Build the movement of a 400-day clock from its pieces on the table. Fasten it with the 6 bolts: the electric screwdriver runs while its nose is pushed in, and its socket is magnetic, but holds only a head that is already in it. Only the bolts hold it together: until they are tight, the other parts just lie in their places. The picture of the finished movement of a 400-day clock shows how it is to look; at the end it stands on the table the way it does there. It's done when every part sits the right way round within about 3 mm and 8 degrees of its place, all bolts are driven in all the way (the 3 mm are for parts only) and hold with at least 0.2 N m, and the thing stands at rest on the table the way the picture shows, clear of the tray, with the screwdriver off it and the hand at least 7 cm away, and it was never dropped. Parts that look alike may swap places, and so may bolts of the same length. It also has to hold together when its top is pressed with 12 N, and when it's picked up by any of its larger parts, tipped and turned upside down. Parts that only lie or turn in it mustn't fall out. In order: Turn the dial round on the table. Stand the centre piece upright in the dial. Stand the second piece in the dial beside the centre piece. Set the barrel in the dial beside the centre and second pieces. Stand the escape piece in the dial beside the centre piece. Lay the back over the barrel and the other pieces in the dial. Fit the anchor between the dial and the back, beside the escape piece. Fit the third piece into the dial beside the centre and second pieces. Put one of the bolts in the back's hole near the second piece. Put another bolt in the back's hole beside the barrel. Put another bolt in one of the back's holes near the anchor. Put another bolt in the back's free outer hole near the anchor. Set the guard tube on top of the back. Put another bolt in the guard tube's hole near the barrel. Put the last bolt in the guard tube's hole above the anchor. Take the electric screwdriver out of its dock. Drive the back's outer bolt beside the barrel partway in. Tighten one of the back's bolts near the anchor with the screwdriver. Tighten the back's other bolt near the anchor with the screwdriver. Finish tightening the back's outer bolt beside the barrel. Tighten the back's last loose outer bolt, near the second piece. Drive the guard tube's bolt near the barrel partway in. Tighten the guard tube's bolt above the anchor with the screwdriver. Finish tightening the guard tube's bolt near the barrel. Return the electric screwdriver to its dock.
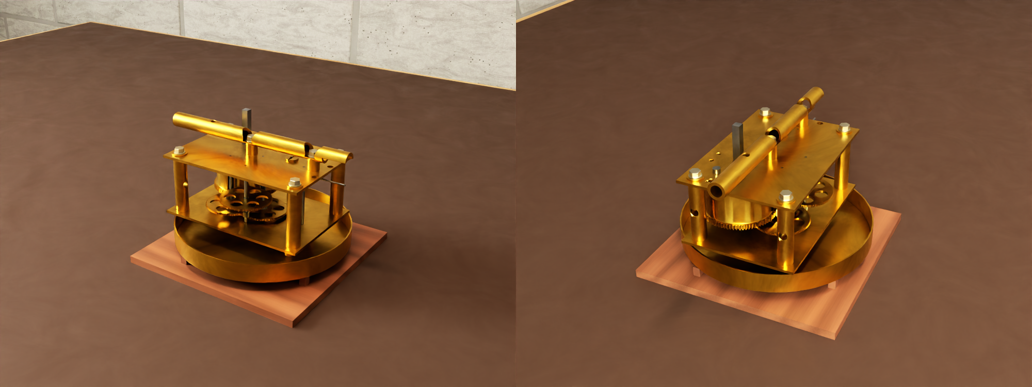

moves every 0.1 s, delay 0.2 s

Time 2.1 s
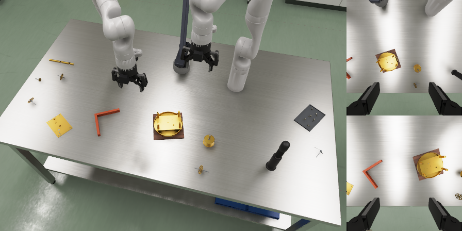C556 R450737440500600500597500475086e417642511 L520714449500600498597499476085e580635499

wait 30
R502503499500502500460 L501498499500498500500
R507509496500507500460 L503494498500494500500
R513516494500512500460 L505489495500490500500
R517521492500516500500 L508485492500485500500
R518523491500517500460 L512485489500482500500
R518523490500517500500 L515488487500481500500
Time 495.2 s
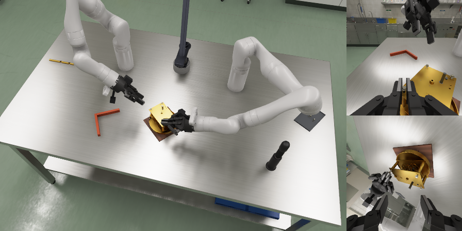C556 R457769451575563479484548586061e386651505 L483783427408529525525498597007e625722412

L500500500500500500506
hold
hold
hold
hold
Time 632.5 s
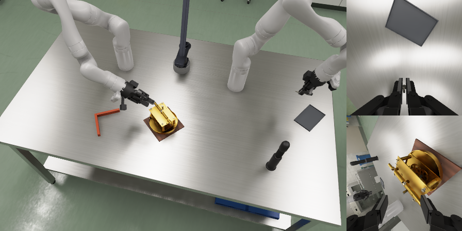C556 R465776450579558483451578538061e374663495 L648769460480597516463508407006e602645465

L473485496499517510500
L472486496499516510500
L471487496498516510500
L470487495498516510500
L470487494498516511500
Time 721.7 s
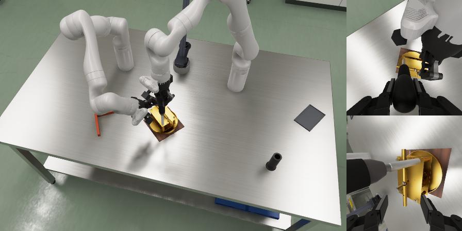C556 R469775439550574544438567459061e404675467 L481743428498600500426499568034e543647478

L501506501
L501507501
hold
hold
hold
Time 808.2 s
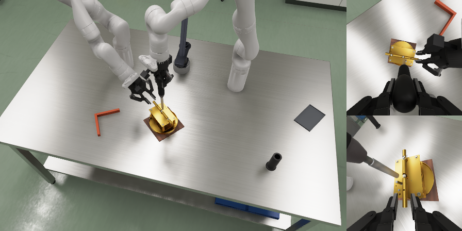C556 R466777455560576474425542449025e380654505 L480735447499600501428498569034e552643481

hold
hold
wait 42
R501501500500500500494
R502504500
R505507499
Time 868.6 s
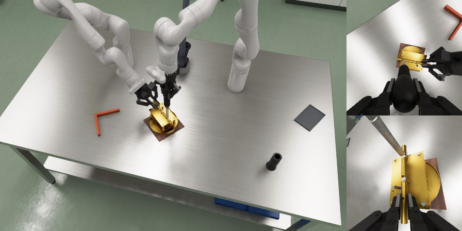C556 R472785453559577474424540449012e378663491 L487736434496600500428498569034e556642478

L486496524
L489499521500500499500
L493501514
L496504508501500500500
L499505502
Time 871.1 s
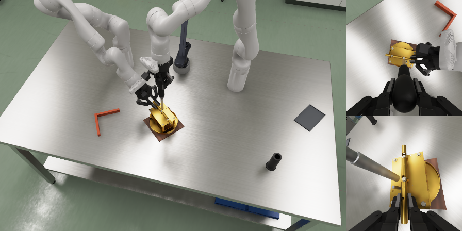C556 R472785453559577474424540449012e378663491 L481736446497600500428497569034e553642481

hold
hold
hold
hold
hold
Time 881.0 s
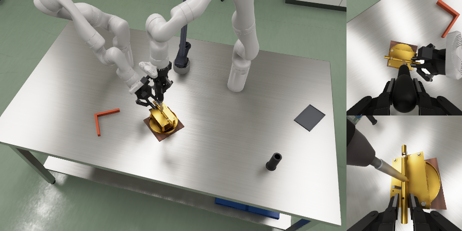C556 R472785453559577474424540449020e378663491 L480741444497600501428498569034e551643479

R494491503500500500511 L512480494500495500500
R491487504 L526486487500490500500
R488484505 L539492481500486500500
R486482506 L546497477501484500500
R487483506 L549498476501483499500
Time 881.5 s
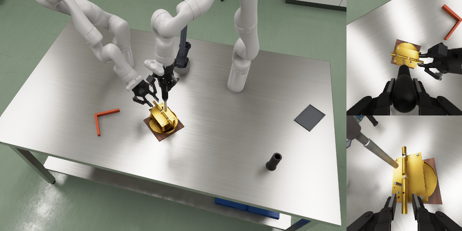C556 R468781455558577474424540449031e376660497 L487735441497600500422498562034e555641481

R490487505 L550498476500483499500
R494492502 L549497477500483499500
L548497476500483499500
L548497476500483499500
L547497477500484500500
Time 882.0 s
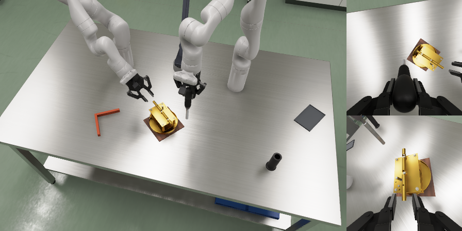C556 R463774457558577474424540449031e375654510 L513734429497600500406498535034e567638486

L545497478500485500500
R500500501 L541498480500486499500
L539498481500486499500
L541497479499485499500
L545498477499484500500
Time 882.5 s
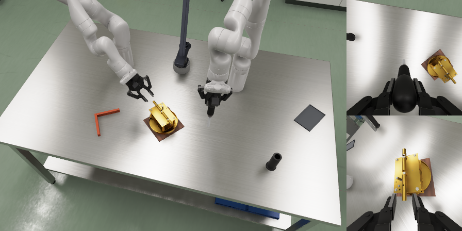C556 R463774457559577474424541449031e375654510 L536733418498600500400498508034e573637488

L545497477499484500500
L545497478500484500500
L545497478500485499500
L546498478500485499500
L546497478499484500500
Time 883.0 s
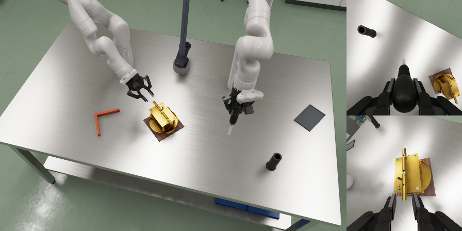C556 R463774457559577474424540449031e375654510 L560732407498600498402498479034e575637485

L547497477499483500500
L548497477499483500500
L548498477500483499500
L550497476499483499500
L549499476499483500500
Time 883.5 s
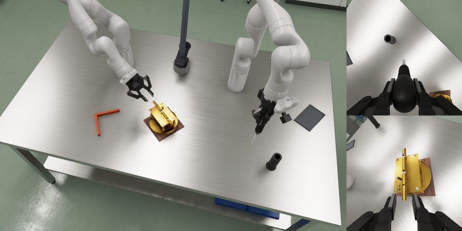C556 R463774457559577474424540449031e375654511 L585731395499600497412498452034e577639477

L547500477499483500500
L538504481499486500500
L524509487499492500500
L511513494500497500500
L503510498500499499500
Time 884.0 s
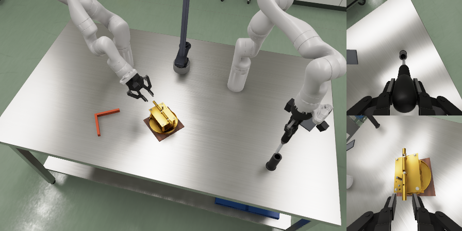C556 R463774457559577474424540449031e375654511 L608732384500600497429497429034e582644463

L500505500
hold
L499499500
hold
hold
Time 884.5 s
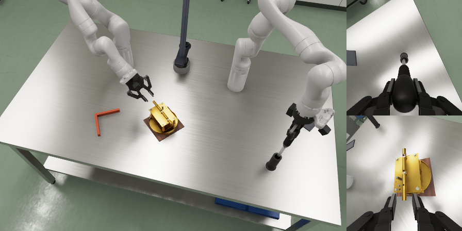C556 R463774457559577474424540449031e375654510 L609736383501600497431498428034e582645460

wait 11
L500504500
L499510499
L499518500
L499524499
L499529500
L499531500
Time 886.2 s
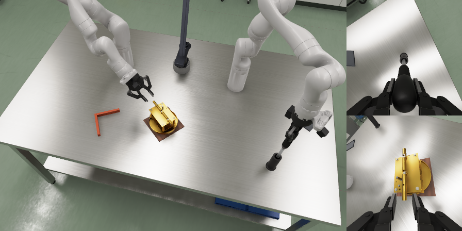C556 R463774457559577474424540449031e375654510 L609740383501600497431498428034e582646459

L500530501
L500528500
L500521500
L500514500
L501509500
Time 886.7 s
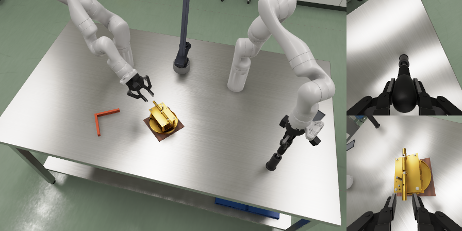C556 R463774457559577474424540449031e375654510 L609756383501600497430498428034e582648455

L500509500
L500507500
L500504501
hold
L500500500
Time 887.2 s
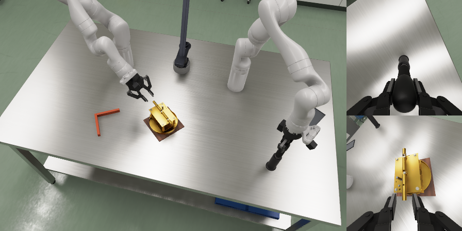C556 R463774457559577474424540449031e375654510 L609763383501600497431498428034e582649453

L500500500
hold
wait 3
L500500500500500500526
hold
hold
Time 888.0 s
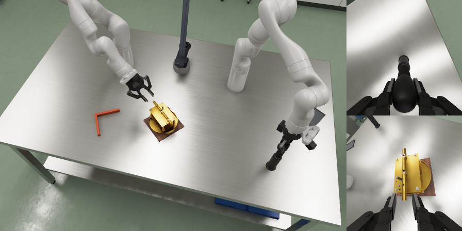C556 R463774457559577474424540449031e375654510 L609763383501600496431498428034e582649453

hold
hold
hold
hold
hold
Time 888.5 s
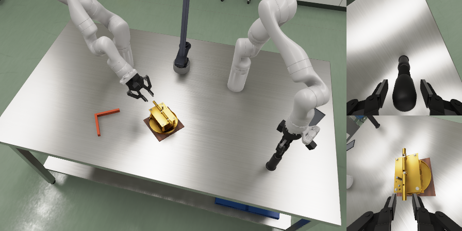C556 R463774457559577474424540449031e375654510 L609763383501600496431498428060e582649453

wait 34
R499499500 L500499500
R494496500501500502500 L500494500
R487491500502500505500e518483520 L500488500
R479485500504500508500 L500482500
R473481501505500511500 L500479501
R469478502506500513500e542475536 L500473500
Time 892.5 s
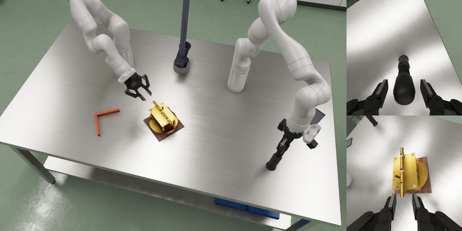C556 R459771458555580475422538450031e378651515 L609760383501600496431498428060e582649454

R468477503506499513500 L500468499
R468477503506500513500 L500470499
R468477503506500513500 L500477500
R470477503507500512500 L500487501
R470478503507500512500
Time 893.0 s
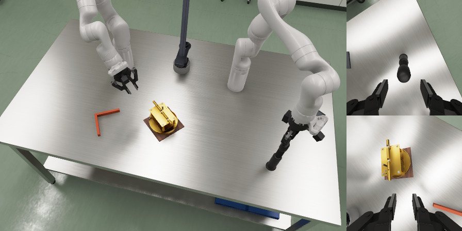C556 R443760459536592483415525453031e397639532 L609745383501600496431497428060e582646458

R469478503507499513500
R466475502507499514500
R464474502507500515500
R466475502506500514500
R473480501505500511500
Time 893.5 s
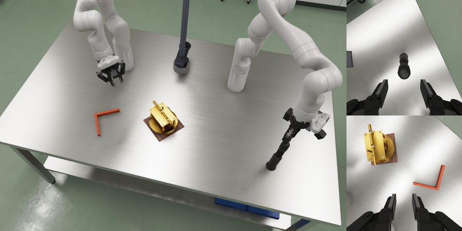C556 R426747460514599494412510454031e407637537 L609743383501600496431498428060e582646459

R484488501504500507500
R494496500
R498500500
hold
hold
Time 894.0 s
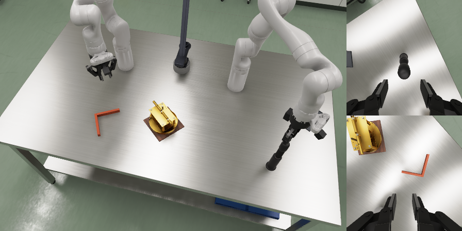C556 R417740461501600500411501455031e407637536 L609743383501600496431498428060e582646459

hold
hold
hold
hold
hold
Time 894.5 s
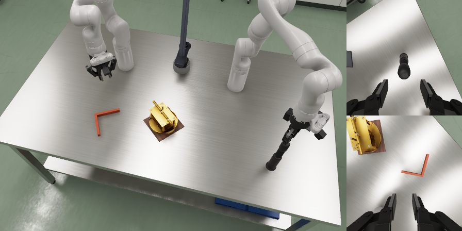C556 R417740461501600500411501455031e407637535 L609743383501600496431498428060e582646459

hold
hold
hold
hold
hold
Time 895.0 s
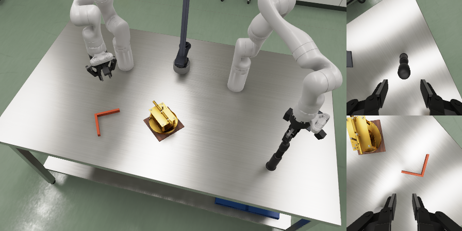C556 R417740461501600500411501455031e407637535 L609743383501600496431498428060e582646459

done
